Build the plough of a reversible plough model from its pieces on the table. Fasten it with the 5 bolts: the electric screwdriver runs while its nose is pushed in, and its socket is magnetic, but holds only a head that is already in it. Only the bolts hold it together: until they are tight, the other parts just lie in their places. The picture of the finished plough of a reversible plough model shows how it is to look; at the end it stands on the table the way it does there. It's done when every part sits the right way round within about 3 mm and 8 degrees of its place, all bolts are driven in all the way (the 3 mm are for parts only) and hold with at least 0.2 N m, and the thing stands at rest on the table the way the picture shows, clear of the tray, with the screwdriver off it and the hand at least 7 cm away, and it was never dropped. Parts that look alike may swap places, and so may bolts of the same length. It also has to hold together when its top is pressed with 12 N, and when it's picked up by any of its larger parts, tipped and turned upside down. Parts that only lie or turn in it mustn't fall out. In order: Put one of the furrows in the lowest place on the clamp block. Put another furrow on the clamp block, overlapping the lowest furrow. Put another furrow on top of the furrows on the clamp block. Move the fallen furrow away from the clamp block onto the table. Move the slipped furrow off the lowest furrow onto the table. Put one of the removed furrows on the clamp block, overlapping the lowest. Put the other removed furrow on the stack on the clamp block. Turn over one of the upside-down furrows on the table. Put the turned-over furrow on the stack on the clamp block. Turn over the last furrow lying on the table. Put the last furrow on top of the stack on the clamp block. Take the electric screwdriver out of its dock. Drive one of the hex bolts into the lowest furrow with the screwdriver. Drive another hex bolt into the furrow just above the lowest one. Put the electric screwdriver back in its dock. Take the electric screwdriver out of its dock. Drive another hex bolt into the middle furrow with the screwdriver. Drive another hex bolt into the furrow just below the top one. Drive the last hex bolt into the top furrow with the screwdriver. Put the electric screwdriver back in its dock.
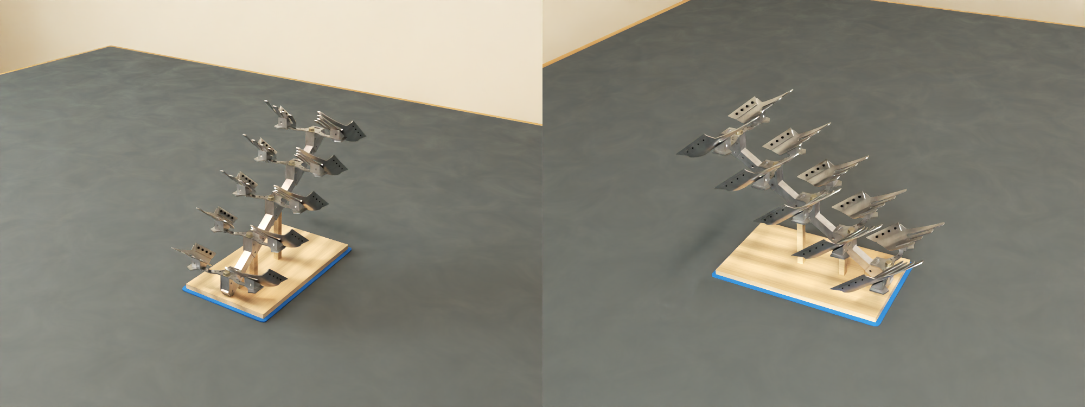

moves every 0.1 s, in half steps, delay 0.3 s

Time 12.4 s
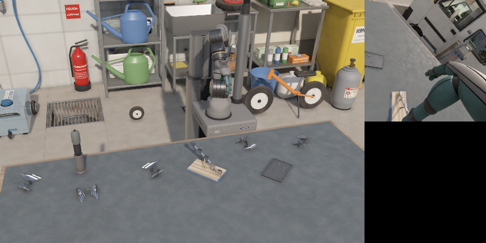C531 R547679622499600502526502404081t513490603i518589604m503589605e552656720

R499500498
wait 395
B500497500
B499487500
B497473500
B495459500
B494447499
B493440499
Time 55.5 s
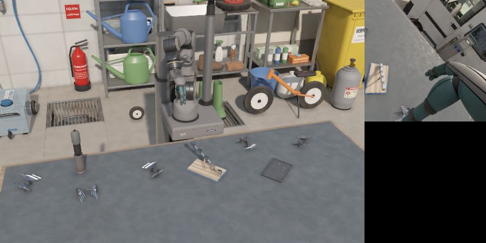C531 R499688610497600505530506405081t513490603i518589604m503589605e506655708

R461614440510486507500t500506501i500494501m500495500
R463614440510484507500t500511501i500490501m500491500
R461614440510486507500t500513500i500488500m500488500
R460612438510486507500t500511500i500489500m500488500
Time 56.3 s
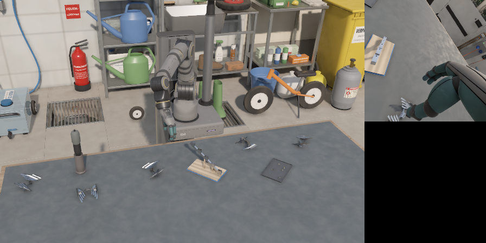C531 R487723593488598517544520412057t513505605i518573605m503575605e503659680

R467608443510486506500t500509500i500494500m500495500
R473594449508488506500t500503500i500495500m500495500
R479572462505490505500t500500499m500499500
R487546477503494503500t501509498i500492498m500495499
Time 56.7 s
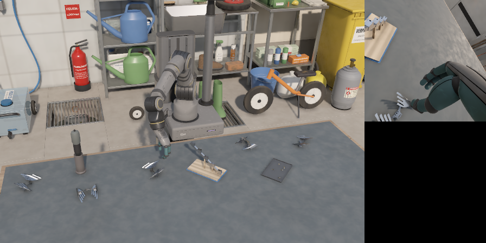C531 R481741583484596523550528418028t513519605i518559606m503560605e499667664

Rt502521493i499485495m500492497
Rt503529488i499481492m500489496
Rt499494502i500506502m500501501
hold
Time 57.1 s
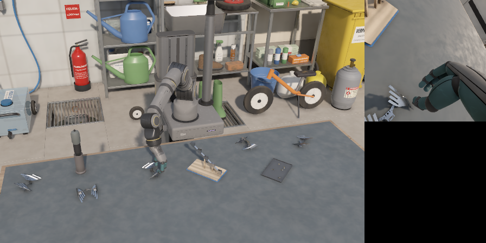C531 R477754577480595526554533422018t513524604i518553605m504556605e496677654

hold
hold
hold
hold
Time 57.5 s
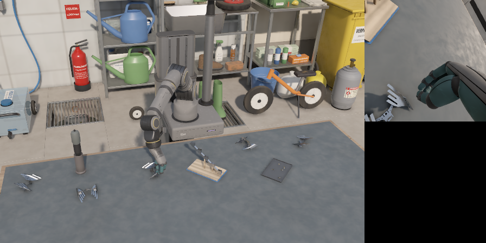C531 R477755576479594526554533423008t513531603i517550605m503552605e496678653

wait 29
R498502501
R498504501
R497510503
R493520506
R493530510
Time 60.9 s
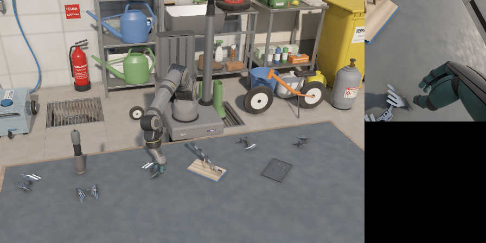C531 R477755576479594526554533423017t513525605i517554606m503554605e496678653

R491536511
R491538511500498500500
R490536509
R492532508
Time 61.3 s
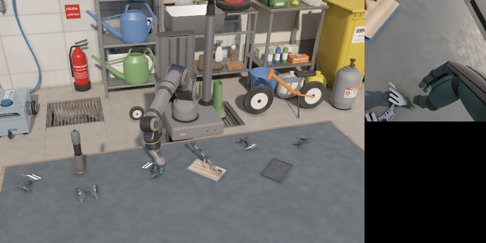C531 R476757577479594526554533423017t513525605i517554606m503554605e495678653

R494524508
R495516505
hold
hold
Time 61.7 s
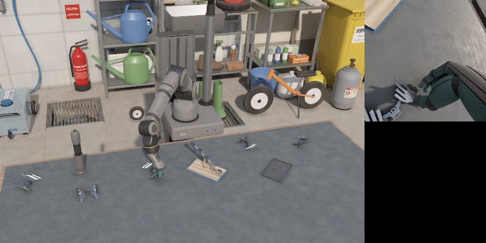C531 R474763578479594525555533423017t513525605i517554606m503554605e494679652

hold
hold
hold
hold
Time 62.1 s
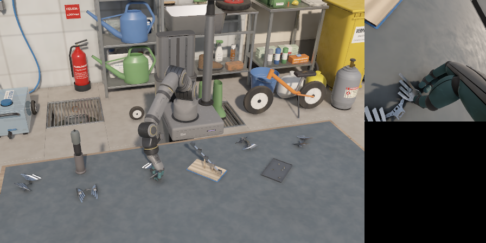C531 R474765579479594525555533423017t513525605i517554606m503554605e494679652

hold
Rt500504500i500496500m500497500
Rt500506500i500494500m500495500
Ri500493500m500495500
Rt500505500i500493500m500495500
R500500500t500505500i500493500m500495500
Rt500499500m500495500
Rt500499500m500495500
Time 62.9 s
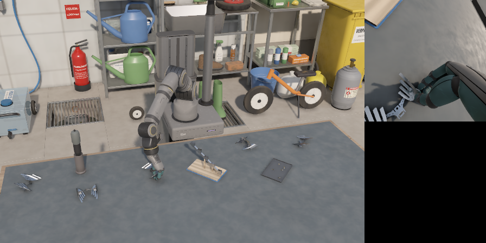C531 R474765579479594525555533423008t513529605i517549606m503550605e494679652

Rt500506498i500496499m500499499
Rt501513496i500496498m500500498
Rt501513496
Ri499494498m500498499
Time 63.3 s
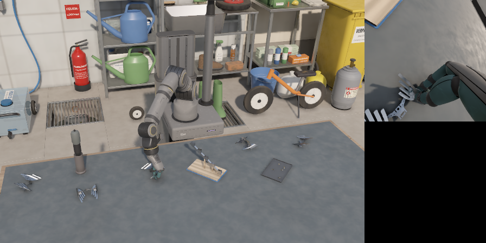C531 R474765579479594525555533423002t513529605i517542605m503544606e494679652

Rt501509497
Ri499492497m500496499
hold
hold
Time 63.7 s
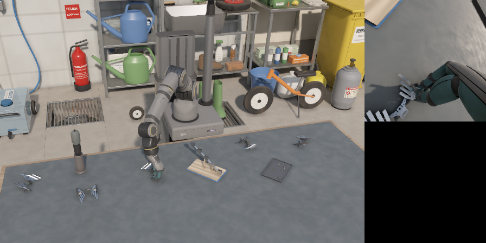C531 R474765579479594525555533423000t513533604i518544606m503546605e494679652

Rt501510497i500494498
hold
hold
hold
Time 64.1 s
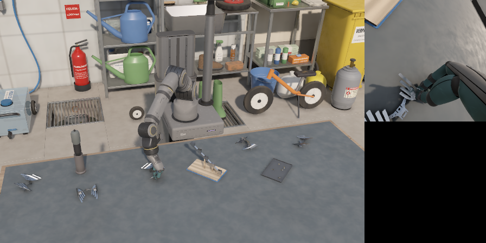C531 R474765579479594525555533423000t512532604i518543606m503545605e494679652

R500498500
R498492501
R498484501
R500466500
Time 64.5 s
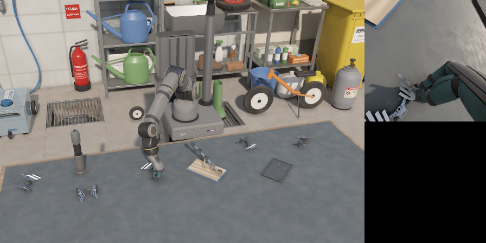C531 R474765579479594525555533423000t512532605i518543606m503545605e494679652

R499448498
R502424499
R500404500
R501386502t502510497
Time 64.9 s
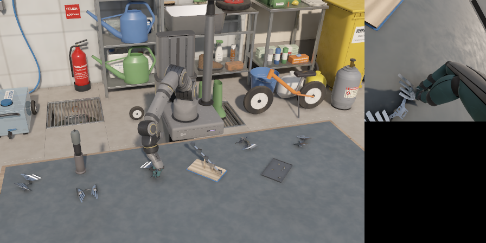C531 R474762579479594525555533423000t512532605i518543606m503545605e494679653

R501374502
R501368502m501498499
R501364502
R500366500500502500500
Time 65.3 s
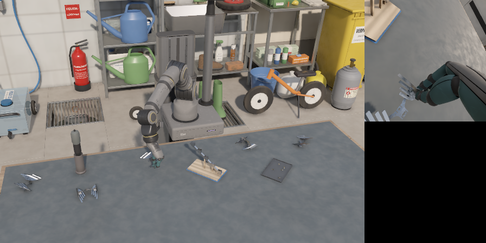C531 R474748579479594525555533423000t513532605i518543606m503545605e495675656

R506374498502504499500
R518392497501510498500
R534414497501518496500
R555442497500526492500
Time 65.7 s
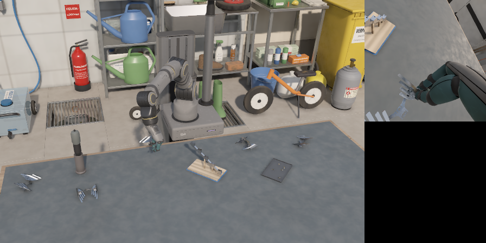C531 R474726579479595525555533423000t513532605i518543606m504545605e496672659

R572466497499534490500
R584484495499538490500
R592494493501542487500
R596498494501544487500
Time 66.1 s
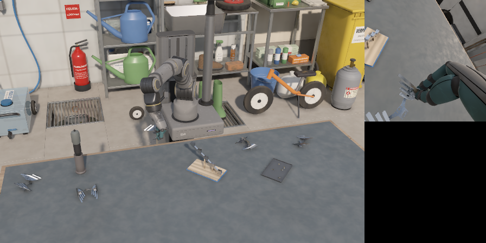C531 R480713579484595527548531418000t513532605i518543606m504545605e497671660

R596500494501544487500
R594500495499544488500
R594500495499544488500
R594500495499544488500
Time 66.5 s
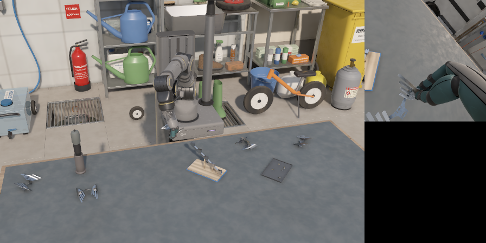C531 R494712578497596529529529409000t513532605i518543606m504545605e503668663

R593500497499544488500
R591498498499544488500
R591498498499544488500t502510496i499493497
R593498497499544488500
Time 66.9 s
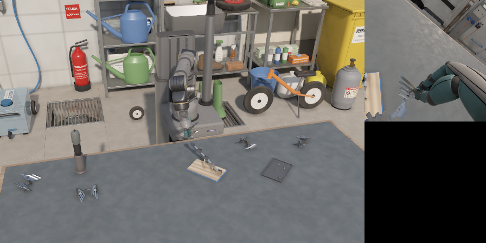C531 R510712577510595528509527404000t513532605i518543606m504545605e508665667

R591502498501542487500
R584510497499538488500
R574522498499534490500
R556544499500526492500
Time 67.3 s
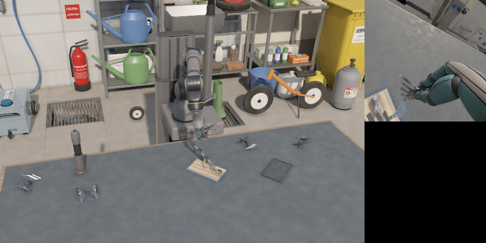C531 R525712577522595524487527405000t513533604i519542605m504545605e513663670

R539564499500518494500
R521584500
R510594497
R501602498
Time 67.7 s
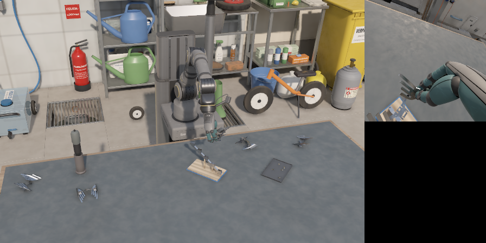C531 R537716576531593519472528408000t513533604i519542605m504545605e517663671

R497606497
R497606497
R497604497
R498594499
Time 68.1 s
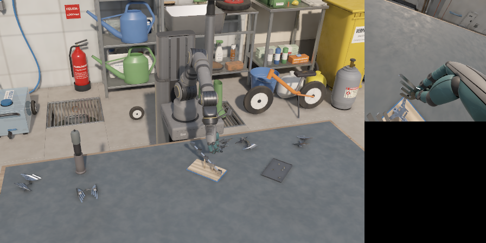C531 R539731576532593518469528409000t513533604i519542605m504545605e519664670

R496582501
R496562501
R496544501
hold
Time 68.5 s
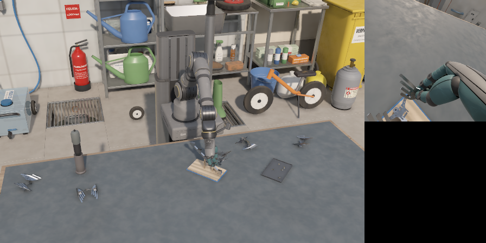C531 R538747575532593518470528409000t513533604i519542605m504545605e520667666

hold
hold
hold
hold
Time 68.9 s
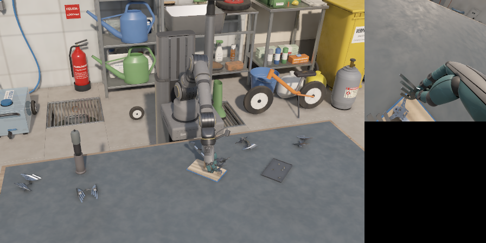C531 R538754576532593518470528409000t513533604i519542605m504545605e520669664

hold
hold
R500500500
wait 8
Rt502510497
hold
hold
hold
hold
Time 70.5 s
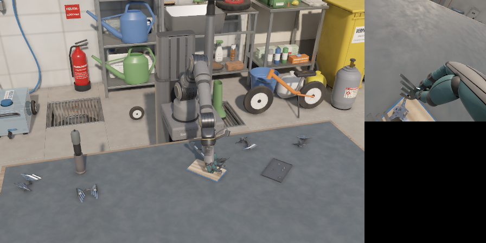C531 R538754576532593518470528409000t513533604i519542605m504545605e520669663

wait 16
Ri498494498
hold
Rt503510496
hold
hold
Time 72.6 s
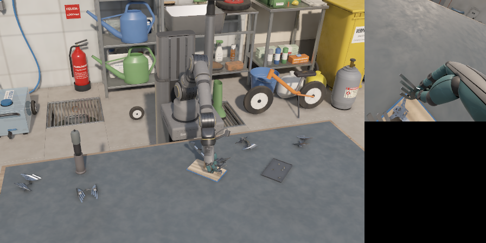C531 R538754576532593518470528409000t513533604i518543606m504545605e520669663

hold
Rt502510497
hold
hold
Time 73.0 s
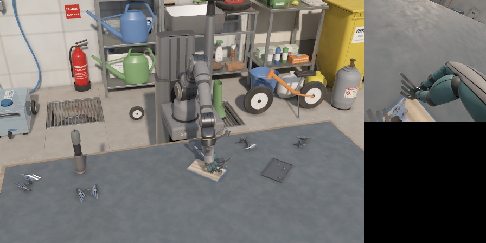C531 R538754576532593518470528409000t514533604i517543606m504545605e520669663

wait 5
Rt501511496
hold
hold
hold
